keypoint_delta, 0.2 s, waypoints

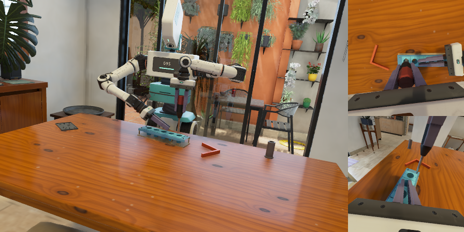R 1 419 1438, 85 49 -17, -19 -1 -98, 12. L 62 294 1382, 1 100 0, -94 0 34, 35. Base. Camera 500, 2 23 97, 100 -10 0

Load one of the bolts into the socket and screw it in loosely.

R500507501500500495501500504 L501501500531500488465500512 B500500500
